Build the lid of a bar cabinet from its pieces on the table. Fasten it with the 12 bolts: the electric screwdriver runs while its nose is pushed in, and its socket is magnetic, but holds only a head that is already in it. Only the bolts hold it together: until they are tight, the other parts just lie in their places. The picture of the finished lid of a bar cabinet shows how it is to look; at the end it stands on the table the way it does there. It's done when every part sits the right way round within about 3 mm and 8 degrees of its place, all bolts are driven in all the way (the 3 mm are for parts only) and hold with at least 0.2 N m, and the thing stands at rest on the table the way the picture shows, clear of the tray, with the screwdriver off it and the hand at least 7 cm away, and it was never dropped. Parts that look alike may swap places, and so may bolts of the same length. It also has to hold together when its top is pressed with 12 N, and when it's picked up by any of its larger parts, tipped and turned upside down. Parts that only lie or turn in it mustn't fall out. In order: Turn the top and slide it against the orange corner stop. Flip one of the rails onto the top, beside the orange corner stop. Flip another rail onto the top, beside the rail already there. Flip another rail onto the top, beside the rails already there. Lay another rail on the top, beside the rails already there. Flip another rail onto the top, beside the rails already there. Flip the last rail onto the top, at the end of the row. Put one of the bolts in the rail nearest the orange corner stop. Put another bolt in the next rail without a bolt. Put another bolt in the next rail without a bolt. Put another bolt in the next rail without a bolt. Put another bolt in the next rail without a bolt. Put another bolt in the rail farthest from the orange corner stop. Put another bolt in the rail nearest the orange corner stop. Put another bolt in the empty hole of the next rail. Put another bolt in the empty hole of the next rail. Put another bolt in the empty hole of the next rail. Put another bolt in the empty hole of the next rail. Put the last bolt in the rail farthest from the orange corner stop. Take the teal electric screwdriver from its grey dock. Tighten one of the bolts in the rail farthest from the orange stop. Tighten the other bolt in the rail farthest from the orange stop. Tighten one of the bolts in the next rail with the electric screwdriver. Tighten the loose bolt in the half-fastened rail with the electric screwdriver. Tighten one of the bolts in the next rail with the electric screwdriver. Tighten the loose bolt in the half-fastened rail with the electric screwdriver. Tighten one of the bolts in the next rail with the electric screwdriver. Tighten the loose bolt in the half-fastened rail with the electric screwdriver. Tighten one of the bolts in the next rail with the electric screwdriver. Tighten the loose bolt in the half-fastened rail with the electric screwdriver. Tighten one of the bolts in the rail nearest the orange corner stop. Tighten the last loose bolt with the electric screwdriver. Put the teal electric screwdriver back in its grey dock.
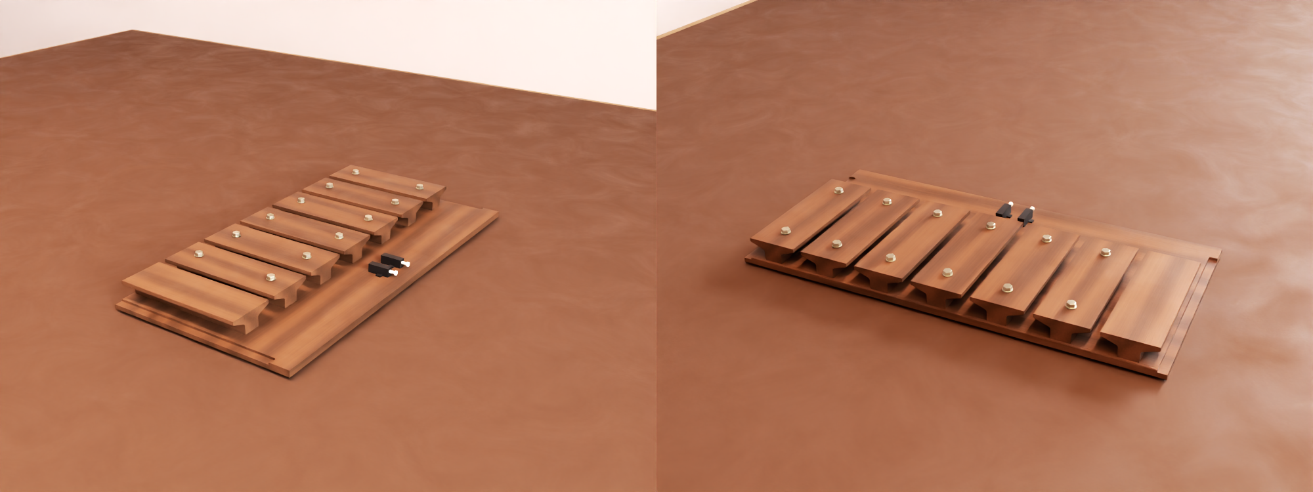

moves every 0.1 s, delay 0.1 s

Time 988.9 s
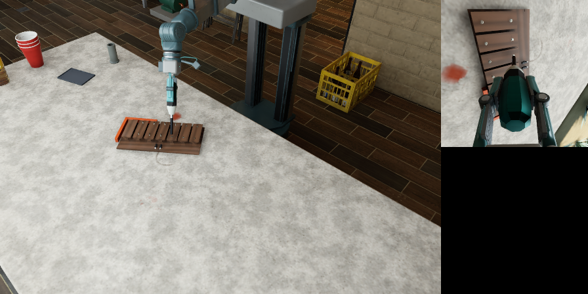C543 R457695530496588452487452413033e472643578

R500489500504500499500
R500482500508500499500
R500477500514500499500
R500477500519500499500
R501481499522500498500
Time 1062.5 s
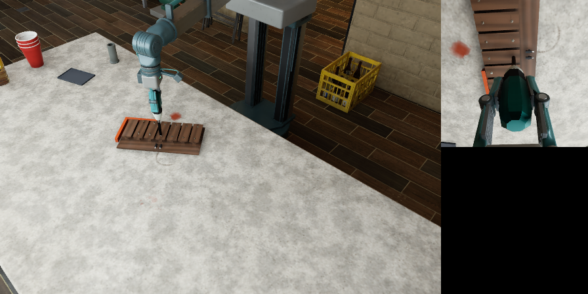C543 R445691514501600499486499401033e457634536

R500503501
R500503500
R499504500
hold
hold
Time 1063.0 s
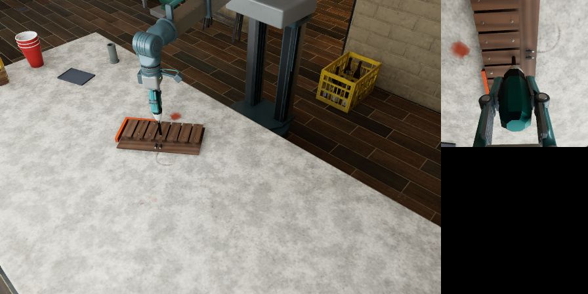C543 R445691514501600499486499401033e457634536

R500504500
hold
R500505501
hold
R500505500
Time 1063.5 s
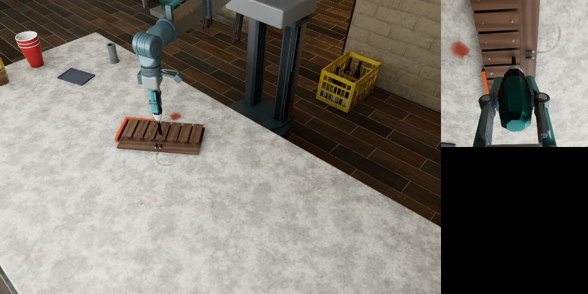C543 R445692514501600499486499401033e457635536

hold
hold
R500505500
hold
hold
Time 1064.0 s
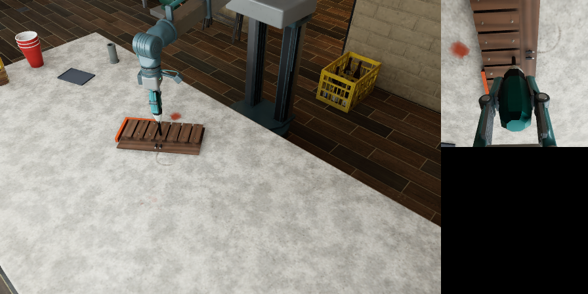C543 R445692514501600499486499401033e457635536

R499506501
hold
hold
R500506500
R500506500
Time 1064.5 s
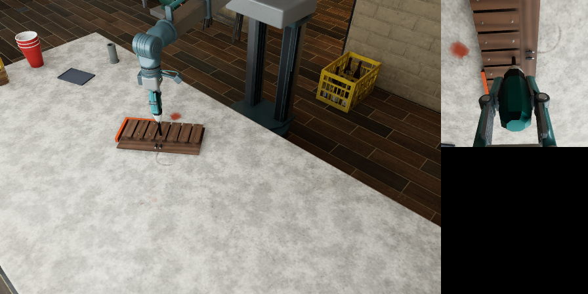C543 R445692514501600498486499401033e456635536

R500507500
hold
R500507500
R500508500
hold
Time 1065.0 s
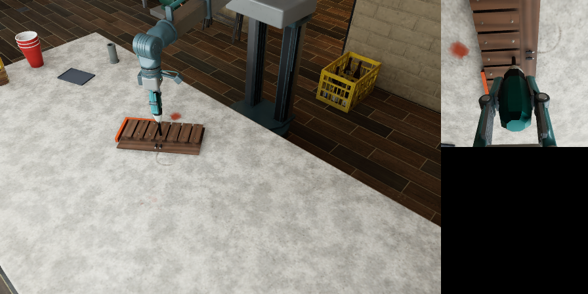C543 R445693514501600499486499401033e456636536

R500508500
hold
R500509500
hold
R500509500
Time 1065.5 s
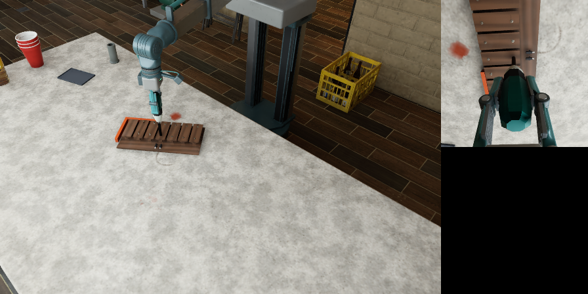C543 R445693514501600499486499401033e457636536

R500510500
hold
hold
hold
hold
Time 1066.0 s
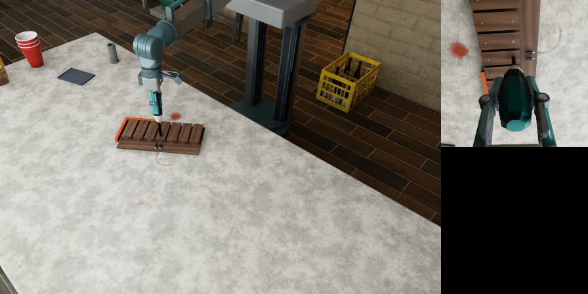C543 R445693514500600498486499401033e457636536

hold
hold
hold
hold
hold
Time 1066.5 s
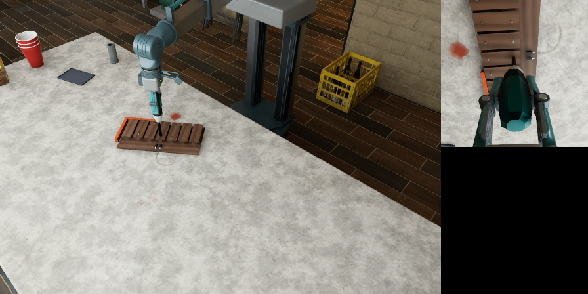C543 R445693514501600499486499401033e457636536

hold
hold
hold
hold
hold
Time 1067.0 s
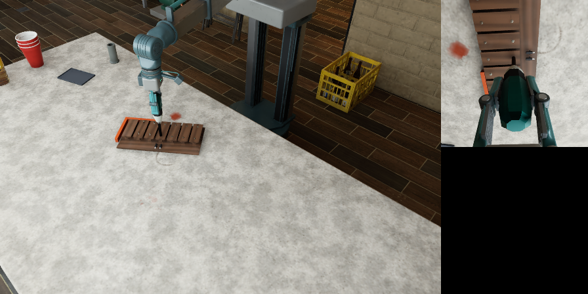C543 R445693514501600499486499401033e457636536

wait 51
R500507500
R500501500
R498496500501500499500
R490495500500500493500
R482498502499500487500
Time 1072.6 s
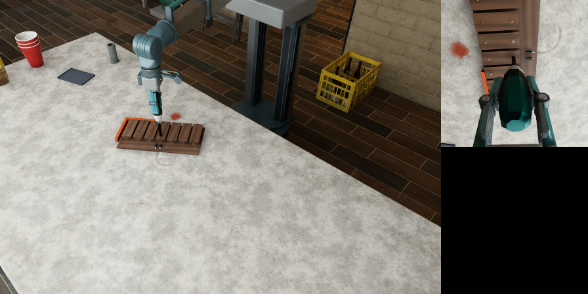C543 R445692514501600499486499401033e457636536

R476501503498500482500
R474502504497500480500
R474503504497500480500
R474505504497500480500
R475507504497500480500
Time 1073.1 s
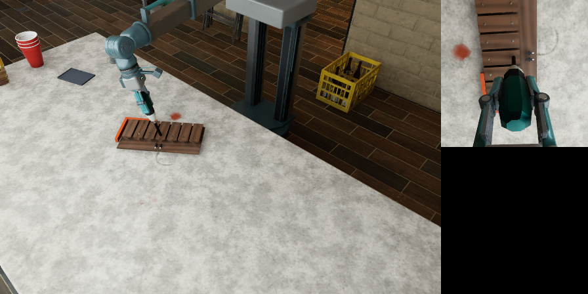C543 R435693515529596495486499401033e436638538

R477507503497500482500
R484504503498500487500
R492501502
R497497501
R500495501
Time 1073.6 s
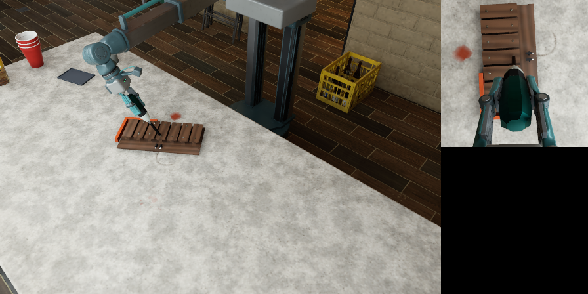C543 R427695516548588492486499401033e417644540

hold
hold
R500498500
hold
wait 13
R500495500500500502500
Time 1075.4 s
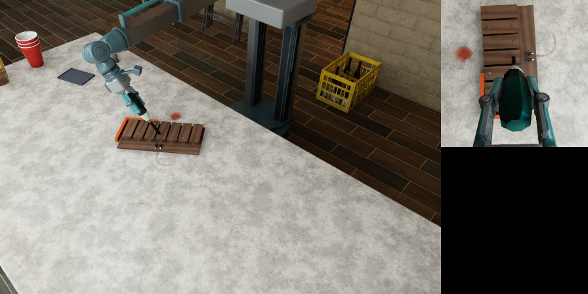C543 R427694516548588492486499401033e416643540

R501489500500500505500
R504482499501500510500
R507478499502500516500
R510478498503500520500
R511482499504500522500
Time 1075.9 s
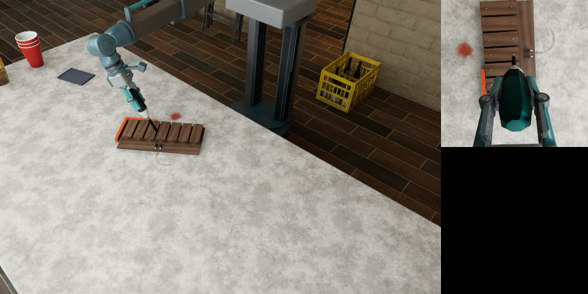C543 R429689516536593494486499401033e422637539

R511487499503500522500
R510490499503500522500
R509494499502500519500
R507499499502500514500
R504502500501500508500
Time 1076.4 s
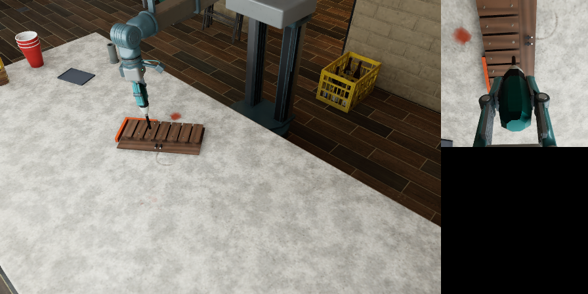C543 R433685515506600498486499401033e442629537

R502502500501500504500
hold
hold
hold
hold
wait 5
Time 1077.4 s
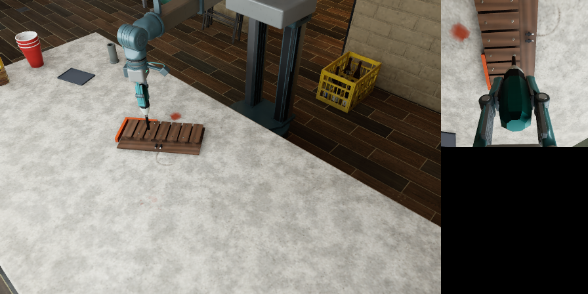C543 R434686515501600500486500401033e447629537

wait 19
R500500500
R501503499
R501505498
R501506498
R500505499
R500504500
R500504501
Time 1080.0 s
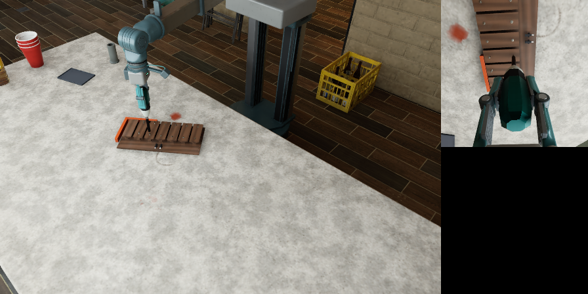C543 R434688515501600500486500401033e447631536

R500503500
R500502500
R500501500
R500501500
hold
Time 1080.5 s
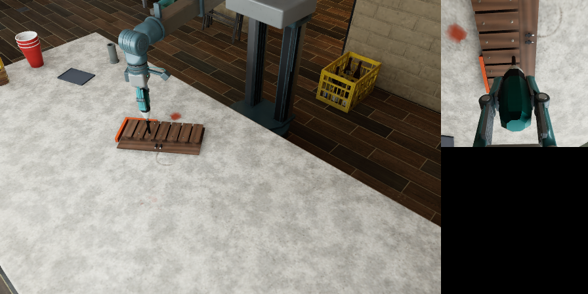C543 R434690515501600500486500401033e447633536

R500501500
hold
R500501500
hold
R500500500
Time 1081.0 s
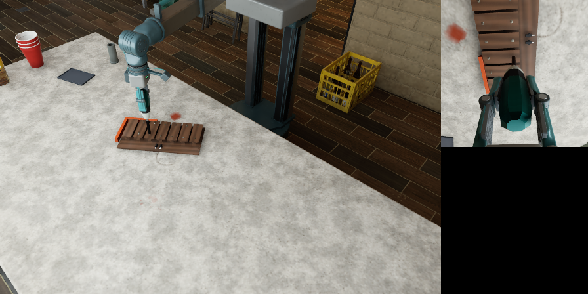C543 R434690515501600500486500401033e447634536

R500499500
hold
hold
hold
hold
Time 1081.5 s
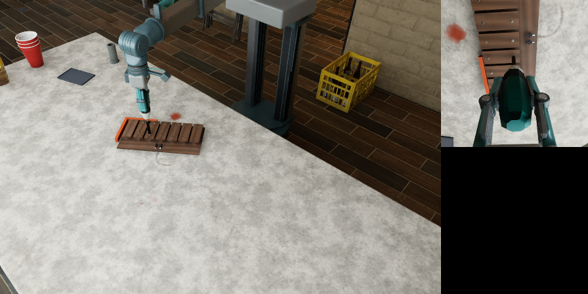C543 R434690515501600500486500401033e447634536

hold
hold
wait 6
R500499501499500499500
hold
R499500502
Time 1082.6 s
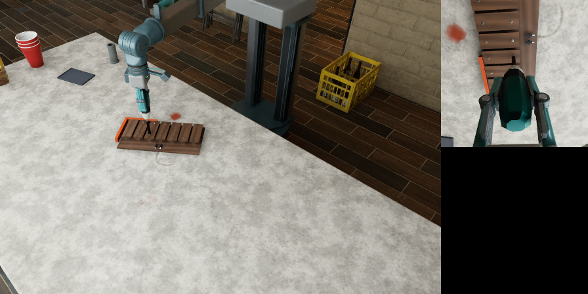C543 R434690515501600499486499401033e447634536

hold
R500502501
R500503500
hold
R500504500
R500504500
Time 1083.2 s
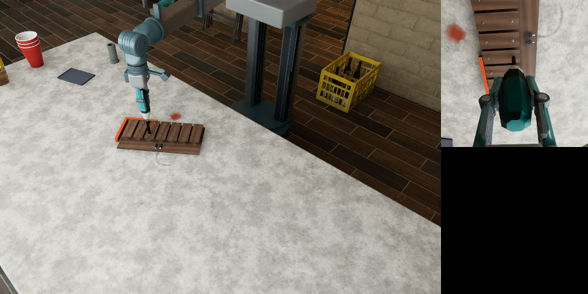C543 R434691515501600499486499401033e446634537

R500505500
hold
R500505500
hold
hold
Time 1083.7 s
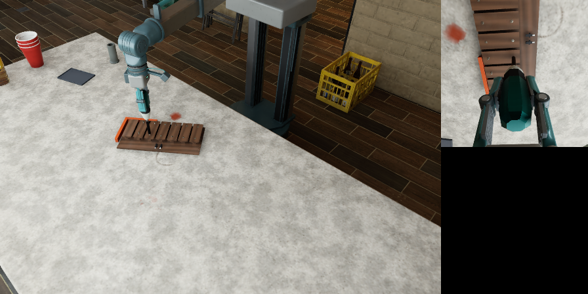C543 R434691515501600499486499401033e446634537

R500505499
hold
R500506499
hold
hold
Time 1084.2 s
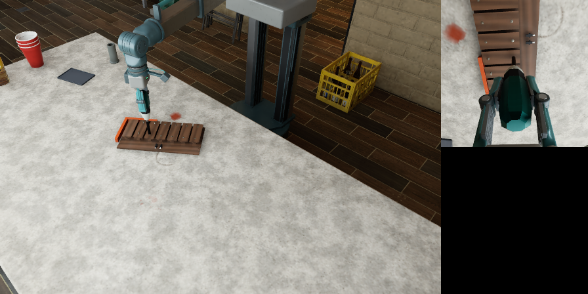C543 R434692515502600499486499401033e446635536

R500505500
hold
R500506500
hold
R500506500
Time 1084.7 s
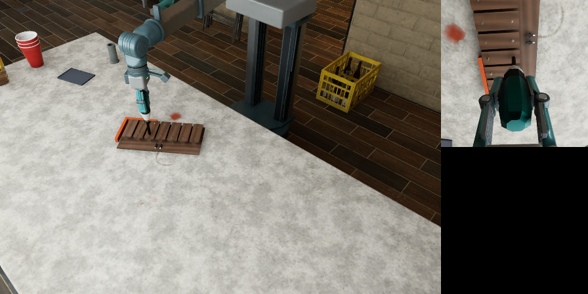C543 R434692515501600499486499401033e446635537

R500506500
R500507500
hold
R500507500
R500508500
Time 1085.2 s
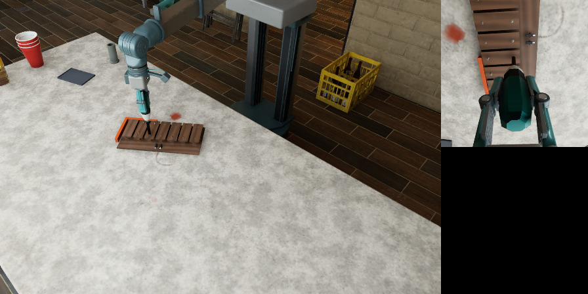C543 R434692515501600499486499401033e446635537

hold
R500508500
R500509499
hold
hold
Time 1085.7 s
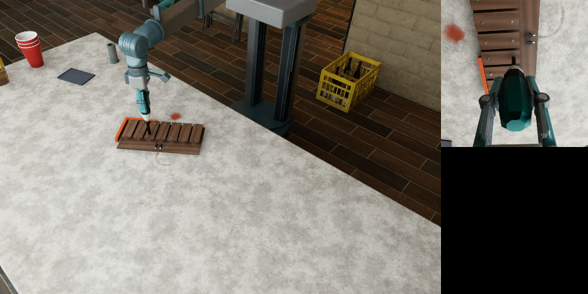C543 R434692515501600498486499401033e446636537

R500510499
hold
R500510500
hold
R500511500
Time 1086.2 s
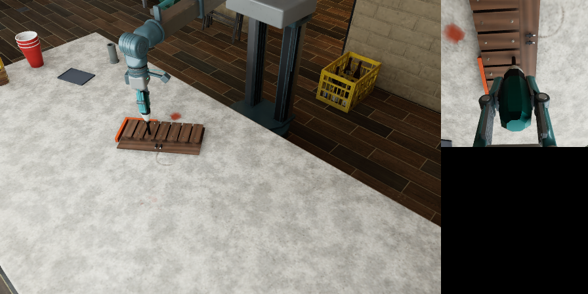C543 R434692515501600499486499401033e446636536

hold
hold
R500511499
hold
hold
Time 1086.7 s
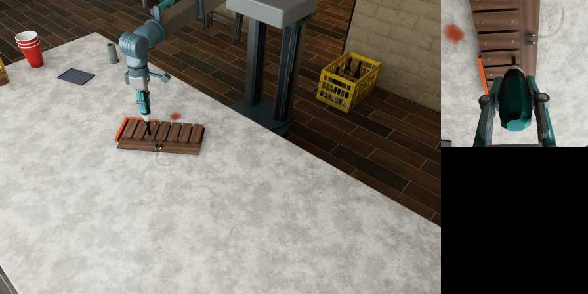C543 R434693515501600498486499401033e446636537

hold
hold
hold
hold
hold
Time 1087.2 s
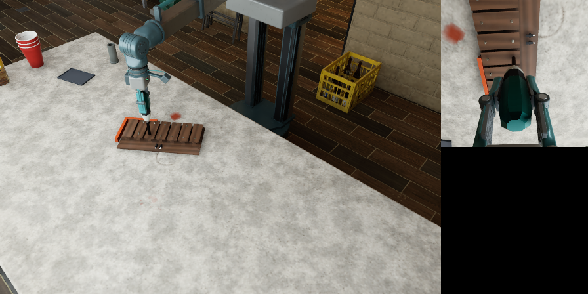C543 R434693515501600499486499401033e446636537

hold
R500510500
hold
hold
hold
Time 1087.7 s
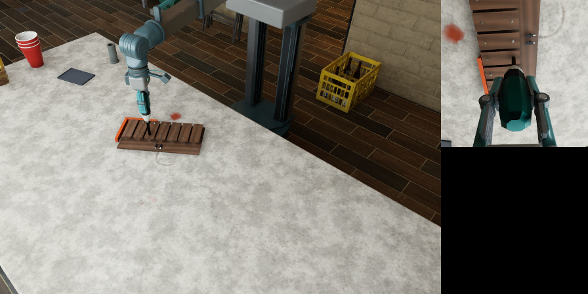C543 R434693515501600498486499401033e446636537

hold
hold
hold
hold
hold
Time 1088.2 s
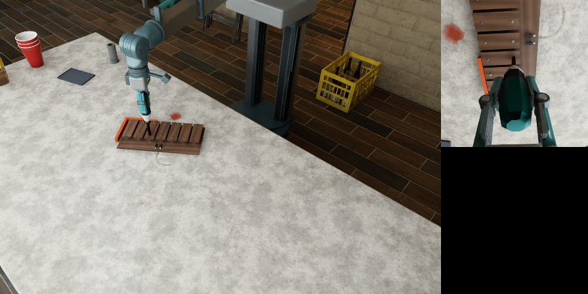C543 R434693515501600498486498401033e447636537

hold
hold
hold
hold
hold
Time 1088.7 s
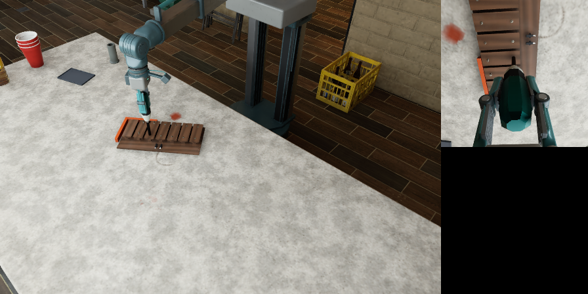C543 R434693515501600498486498401033e446636537

hold
R500505499
R501499500501500500500
R502497505496500501500
R503497514490500502500
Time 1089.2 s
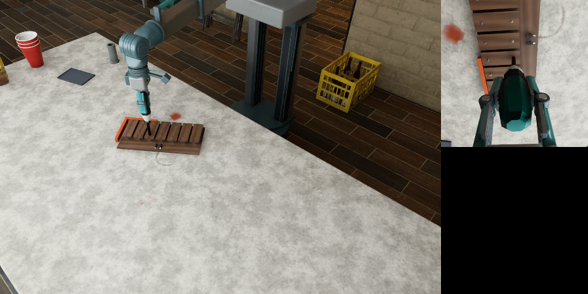C543 R434693515501600499486499401033e447636537

R504501522484500503500
R504502527481500503500
R504504527480500503500
R503505527480500503500
R504506526480500503500
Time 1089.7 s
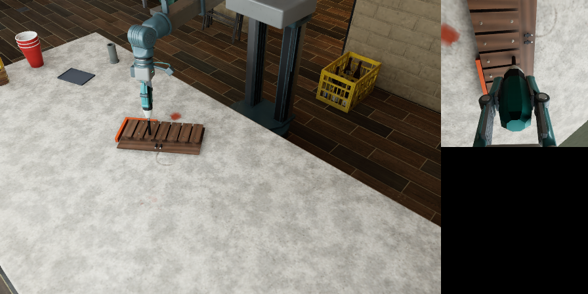C543 R436693523497597476487476404033e451637557

R503507525481500503500
R503505518485500502500
R501502510
R500498504
R500496502
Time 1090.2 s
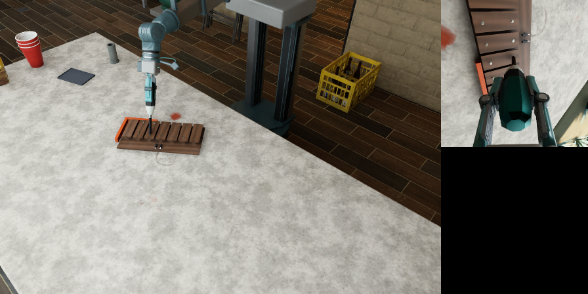C543 R437696532494588453488452413033e456644578

hold
hold
hold
hold
hold
hold
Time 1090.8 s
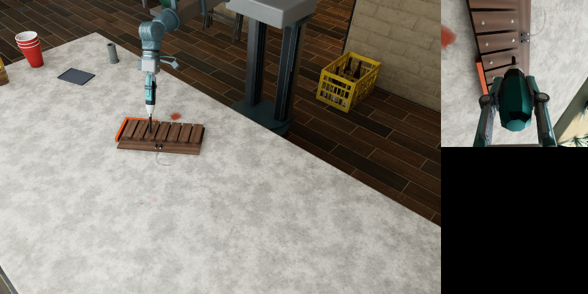C543 R437695533494588453488452413033e456643579

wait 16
R500494500501500500500
R500487500504500499500
R500480500509500499500
R500477501515500498500
R500478501519500497500
R500481500522500497500
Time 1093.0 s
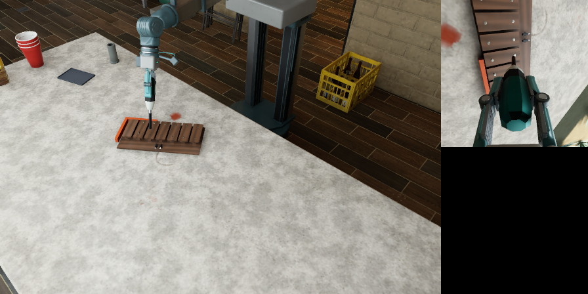C543 R437690533495592460487460409033e455637575

R499486500523500496500
R499490498523500497500
R499496499520500497500
R499501499515500498500
R500503500509500499500
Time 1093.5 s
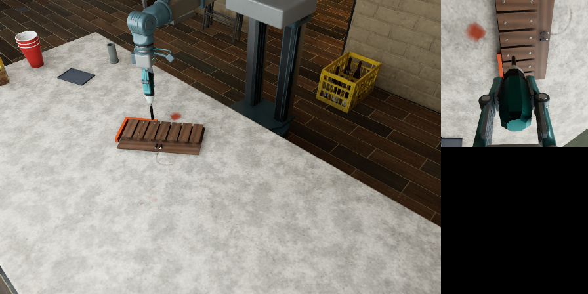C543 R437684532500600491486491401033e451629557

hold
hold
R500500500
hold
hold
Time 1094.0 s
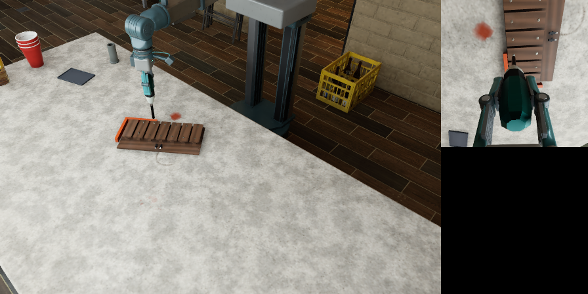C543 R437685532500600499486499401033e450629553

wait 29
R500500500
R500502499
R500505499
R501506499
R501506500
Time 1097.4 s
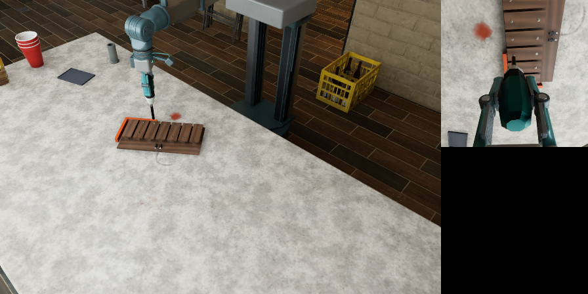C543 R436687532500600499486499401033e450630553

R500504500
R500503500
R500502500
R500502500
R500501501
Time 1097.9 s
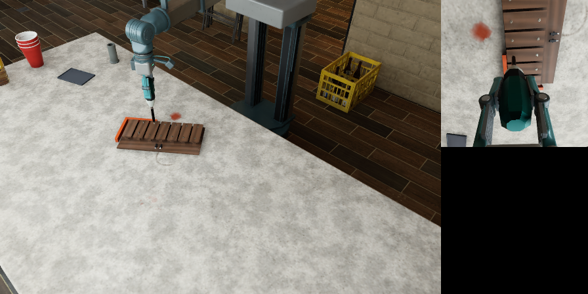C543 R436689532500600499486499401033e450632553

R500501501
hold
R500501500
hold
R500501500
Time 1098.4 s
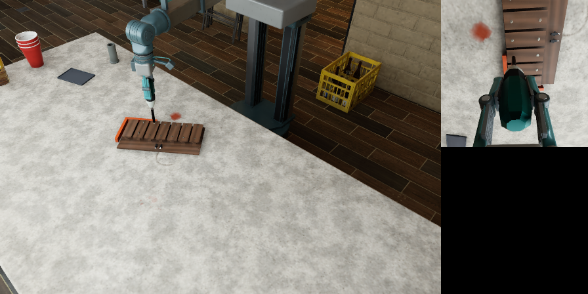C543 R436690532500600499486499401033e450633553

hold
R500499500
hold
hold
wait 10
R500500500501500500500
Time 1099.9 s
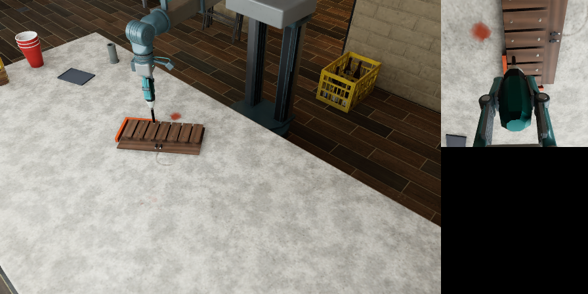C543 R436690532500600499486499401033e450633553

R500501500
R500502500
R500503501
R500504501
R500505500
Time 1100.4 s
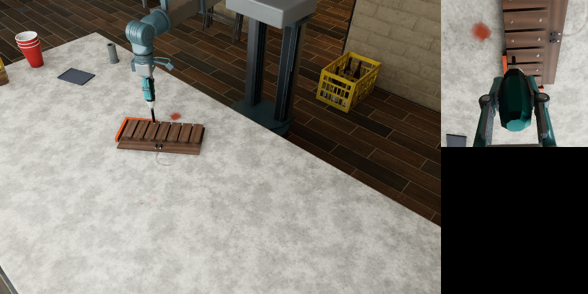C543 R436690532501600499486499401033e450633552

R500505500
R500505500
R500505500
R500504500
hold
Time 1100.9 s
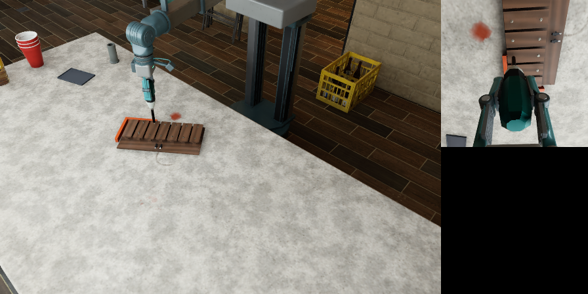C543 R436691532500600500486500401033e450634552

hold
hold
hold
hold
hold
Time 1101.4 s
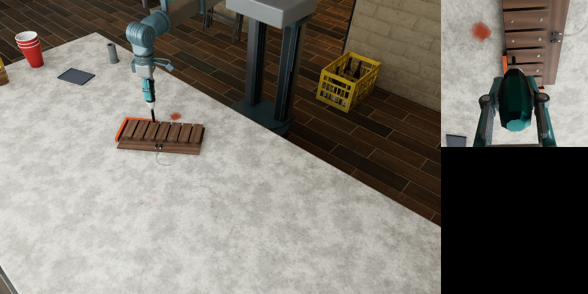C543 R436691532500600500486500401033e450634552

hold
hold
R500503500
hold
hold
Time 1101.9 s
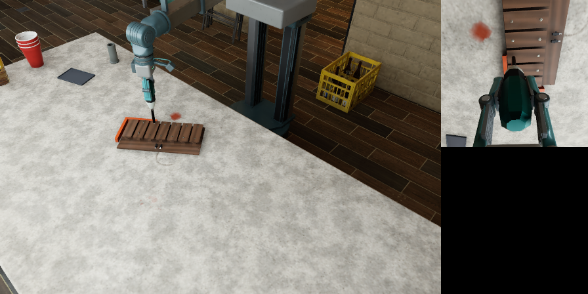C543 R436691532500600500486500401033e450634552

hold
R500503500500500499500
hold
R500504500
R500504500
